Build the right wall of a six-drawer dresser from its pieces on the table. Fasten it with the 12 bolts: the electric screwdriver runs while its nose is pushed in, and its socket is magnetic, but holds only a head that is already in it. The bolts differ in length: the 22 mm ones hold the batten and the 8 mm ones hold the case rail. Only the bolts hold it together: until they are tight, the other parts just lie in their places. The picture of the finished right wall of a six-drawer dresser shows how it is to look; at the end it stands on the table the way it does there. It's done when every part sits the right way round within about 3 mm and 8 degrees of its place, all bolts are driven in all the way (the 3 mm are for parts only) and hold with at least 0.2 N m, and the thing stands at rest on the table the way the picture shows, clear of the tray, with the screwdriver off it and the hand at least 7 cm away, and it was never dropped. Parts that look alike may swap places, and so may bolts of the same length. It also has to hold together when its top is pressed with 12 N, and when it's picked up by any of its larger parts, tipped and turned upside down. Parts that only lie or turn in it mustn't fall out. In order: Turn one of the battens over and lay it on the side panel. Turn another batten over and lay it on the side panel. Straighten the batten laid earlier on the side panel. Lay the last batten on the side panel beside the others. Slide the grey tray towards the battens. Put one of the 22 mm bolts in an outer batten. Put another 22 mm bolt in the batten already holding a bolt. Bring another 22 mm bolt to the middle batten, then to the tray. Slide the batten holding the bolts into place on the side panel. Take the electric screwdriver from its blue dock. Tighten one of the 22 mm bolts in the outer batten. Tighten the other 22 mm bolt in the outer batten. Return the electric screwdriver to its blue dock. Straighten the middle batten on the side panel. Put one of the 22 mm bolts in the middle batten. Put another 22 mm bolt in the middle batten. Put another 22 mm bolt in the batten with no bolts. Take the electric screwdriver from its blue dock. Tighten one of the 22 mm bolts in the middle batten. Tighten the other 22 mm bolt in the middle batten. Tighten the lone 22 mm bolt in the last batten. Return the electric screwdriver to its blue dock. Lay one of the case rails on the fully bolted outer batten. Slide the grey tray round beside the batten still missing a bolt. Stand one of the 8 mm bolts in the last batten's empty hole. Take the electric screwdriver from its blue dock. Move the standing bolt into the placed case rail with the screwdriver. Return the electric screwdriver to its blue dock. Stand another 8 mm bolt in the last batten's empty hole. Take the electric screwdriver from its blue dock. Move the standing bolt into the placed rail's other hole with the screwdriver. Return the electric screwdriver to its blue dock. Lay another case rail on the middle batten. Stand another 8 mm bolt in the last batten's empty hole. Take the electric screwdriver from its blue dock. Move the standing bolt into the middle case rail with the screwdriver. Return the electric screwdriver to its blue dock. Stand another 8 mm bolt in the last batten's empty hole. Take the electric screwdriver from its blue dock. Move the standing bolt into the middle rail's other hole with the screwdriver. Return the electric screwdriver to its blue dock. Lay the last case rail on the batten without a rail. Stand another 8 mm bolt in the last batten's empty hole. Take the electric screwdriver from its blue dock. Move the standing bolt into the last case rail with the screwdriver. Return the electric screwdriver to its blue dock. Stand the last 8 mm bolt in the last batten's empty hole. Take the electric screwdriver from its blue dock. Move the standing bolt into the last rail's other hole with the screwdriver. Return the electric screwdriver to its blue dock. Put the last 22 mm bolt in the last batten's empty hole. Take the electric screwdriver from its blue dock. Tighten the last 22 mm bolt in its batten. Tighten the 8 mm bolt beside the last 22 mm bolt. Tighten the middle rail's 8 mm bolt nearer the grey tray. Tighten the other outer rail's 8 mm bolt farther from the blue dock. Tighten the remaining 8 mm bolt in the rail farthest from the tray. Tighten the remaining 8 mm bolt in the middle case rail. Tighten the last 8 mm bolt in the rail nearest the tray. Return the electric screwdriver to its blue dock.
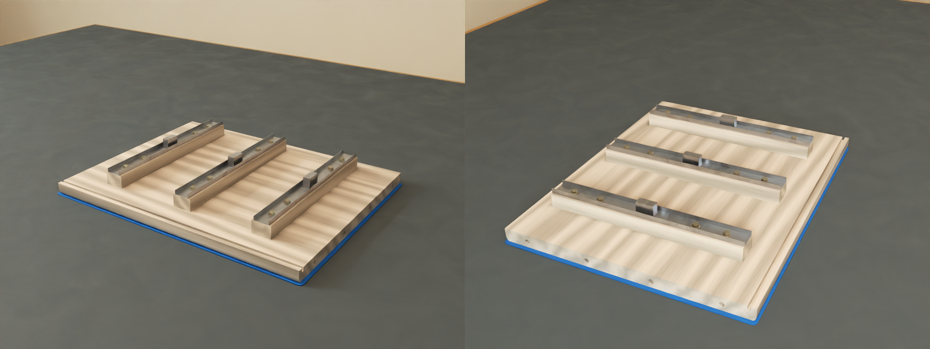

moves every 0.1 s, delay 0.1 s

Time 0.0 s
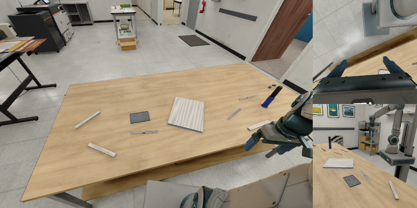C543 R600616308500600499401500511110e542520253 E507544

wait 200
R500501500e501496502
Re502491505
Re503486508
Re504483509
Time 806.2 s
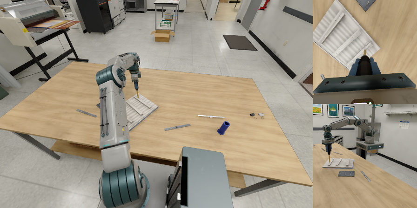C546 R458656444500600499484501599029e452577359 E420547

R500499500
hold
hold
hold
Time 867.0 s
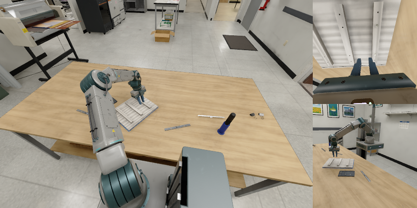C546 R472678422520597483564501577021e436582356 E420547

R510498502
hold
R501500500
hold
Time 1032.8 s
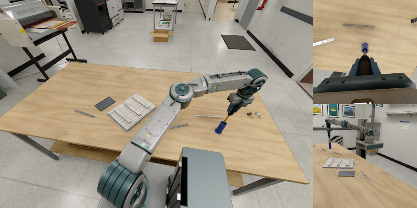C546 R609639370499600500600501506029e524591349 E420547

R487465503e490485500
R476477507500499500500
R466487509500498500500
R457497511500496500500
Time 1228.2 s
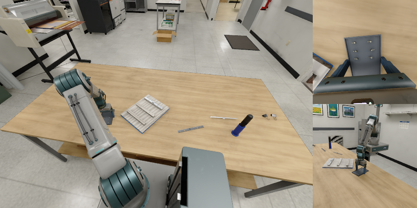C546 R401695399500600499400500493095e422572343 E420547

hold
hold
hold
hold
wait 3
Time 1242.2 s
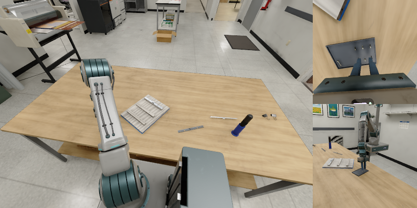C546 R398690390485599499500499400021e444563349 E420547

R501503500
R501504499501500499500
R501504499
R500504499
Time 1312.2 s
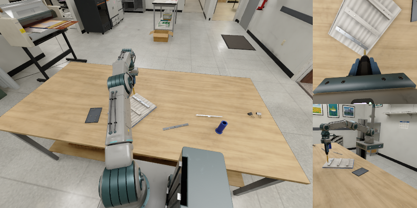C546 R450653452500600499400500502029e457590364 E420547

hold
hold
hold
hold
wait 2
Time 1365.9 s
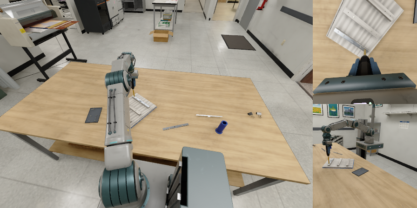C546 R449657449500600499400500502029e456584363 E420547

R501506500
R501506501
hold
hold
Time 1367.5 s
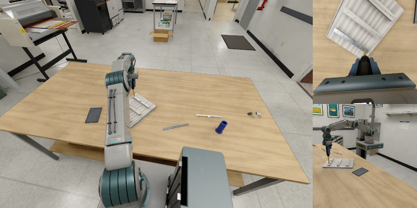C546 R449658449500600499400500502029e456584363 E420547

R501499500
hold
R500499500
hold
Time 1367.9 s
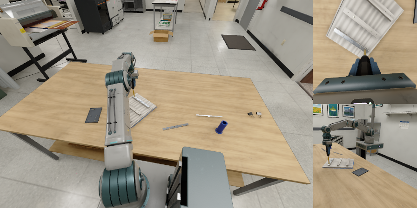C546 R449657449500600499400500502029e457584362 E420547

hold
hold
hold
hold
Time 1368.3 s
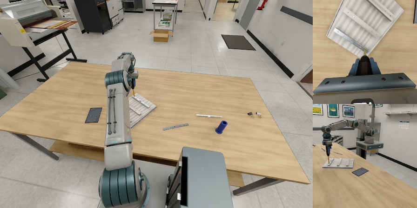C546 R449657449500600499400500502029e457584362 E420547

hold
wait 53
R501497500
R500494501
R500490502
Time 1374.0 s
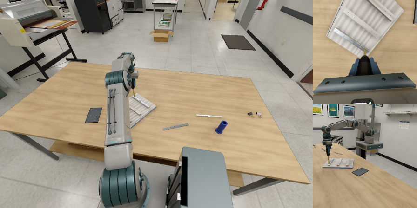C546 R449657449500600499400500502029e457584362 E420547

R500487504
R500488506
R500490506
R500493505
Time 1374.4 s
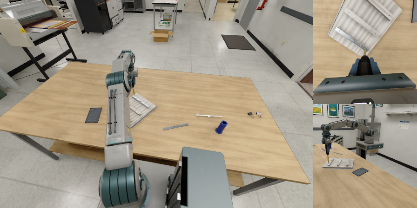C546 R450653451501600500400501502029e457588364 E420547

R500495502
R500497501
hold
hold
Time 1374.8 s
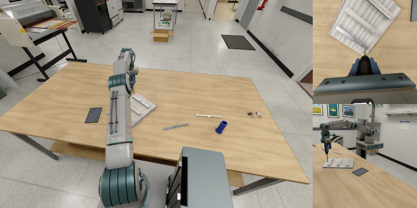C546 R450651452501600500400501502029e458590364 E420547

hold
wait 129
R501499499
R507498496
R515496492
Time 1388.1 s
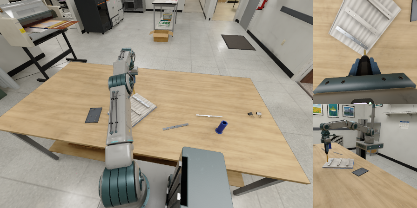C546 R450652452501600499400501502029e458588364 E420547

R527494487
R536493482
R545492476
R549491473
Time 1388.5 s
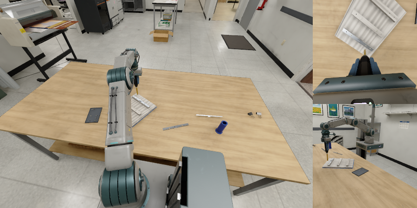C546 R459650448500600500400500502029e461577360 E420547

R550491472
R549492473
R549492473
R550491472
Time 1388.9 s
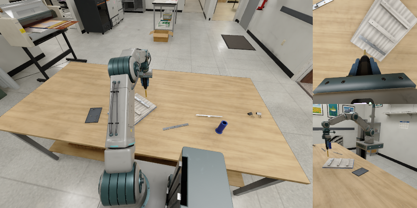C546 R479648437500600500400500502029e469562353 E420547

R551491472
R551493472
R551493472
R550493472
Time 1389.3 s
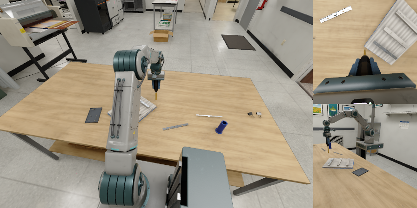C546 R499645426500600500400500502029e478554347 E420547

R549492473
R549492474
R549493475
R549493475
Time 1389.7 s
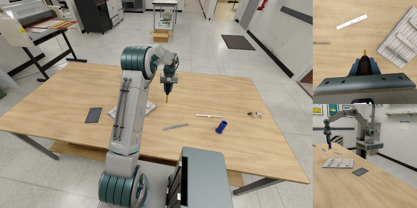C546 R522642414500600500400500502029e489548340 E420547

R549493474
R550492473
R550492473
R550493473
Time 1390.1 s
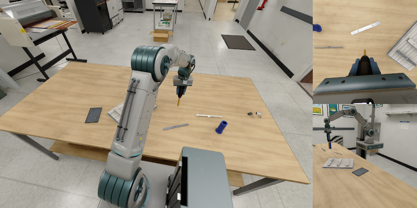C546 R542639404500600500400500502029e498547336 E420547

R549493473
R549493472
R549492472
R549492473
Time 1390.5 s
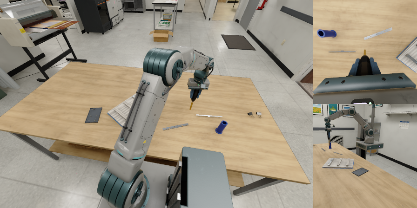C546 R560637394500600500400500502029e505548333 E420547

R549491475
R549491475
R550493475
R549495475
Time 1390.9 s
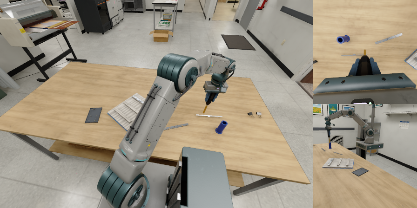C546 R583634383500600500400500502029e518553329 E420547

R545496477
R540497478
R535498480
R530499482
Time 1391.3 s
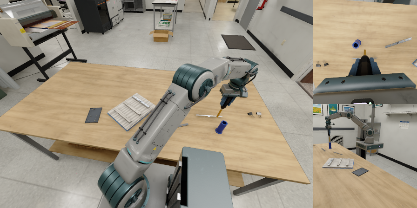C546 R600632373500600500400500502029e529560326 E420547

R522498487
R514498492
R506499497
hold
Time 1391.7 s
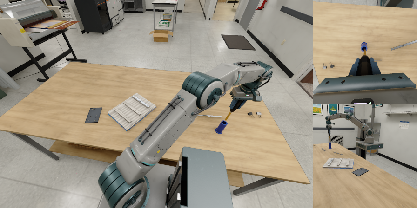C546 R609632369500600500400500502029e534563324 E420547

hold
hold
hold
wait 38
R500503500
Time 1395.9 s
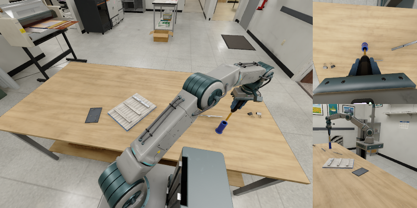C546 R609632369500600500400500502029e534563324 E420547

R501508500
R500517500
R500524499
R499532499
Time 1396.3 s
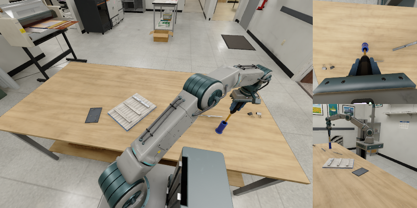C546 R609639369500600500400500502029e534565325 E420547

R500535500
R500535501
R501530500
R501524500500500500500
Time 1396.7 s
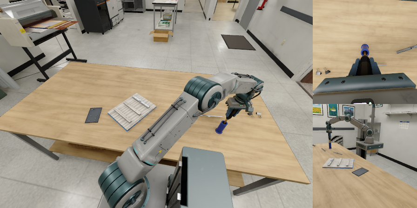C546 R609653369500600500400500502029e536569327 E420547

R500517500
R499511500
R500506500
R500502499
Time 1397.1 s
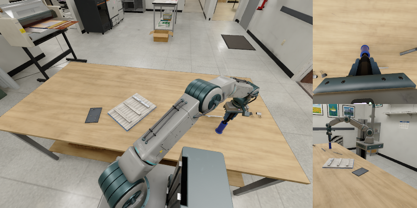C546 R609659369500600500400500502029e537572328 E420547

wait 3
R500499500
hold
R500499500
hold
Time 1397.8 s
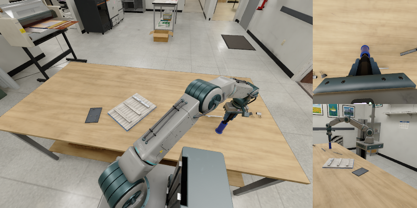C546 R609659369500600500400500502029e537572328 E420547

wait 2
R500501500
R500503500
R499505499
R499505499
R499504499
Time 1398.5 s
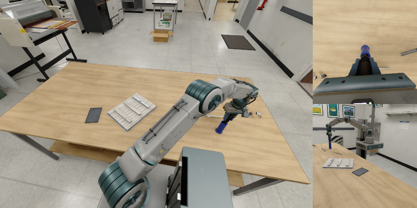C546 R609660369500600500400500502029e537572328 E420547

R500504500
R500504500
R500504500
R500504500
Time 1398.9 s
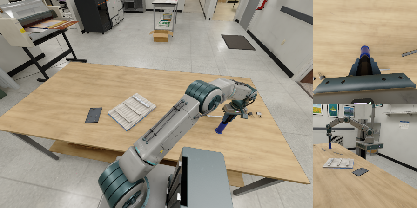C546 R609663369500600500400500502029e538573328 E420547

R499504500
hold
hold
hold
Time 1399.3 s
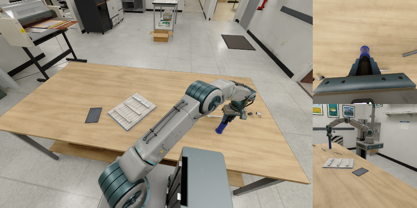C546 R609664369500600500400500502029e538574328 E420547

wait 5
R500500499499500500533
hold
hold
hold
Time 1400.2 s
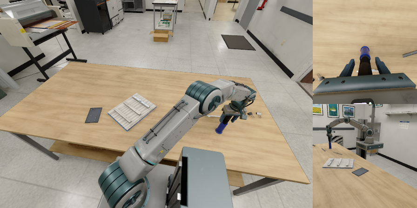C546 R609664369500600499400500502062e538574329 E420547

hold
R500500500
hold
hold
hold
R500500500
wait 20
R500497500
R500492500
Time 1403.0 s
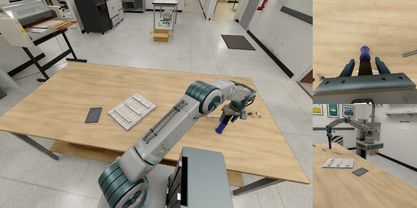C546 R609664369500600499400500502062e538574329 E420547

R501482500
R501472501
R501464500
R500459499
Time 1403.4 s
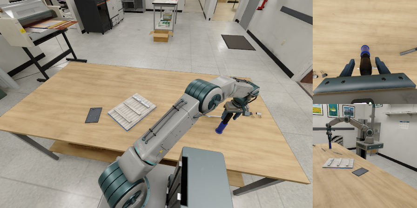C546 R609654369500600499400500502062e536570327 E420547

R497458499500501500500
R490463501500502500500
R479474503500503500500
R466487504500505500500
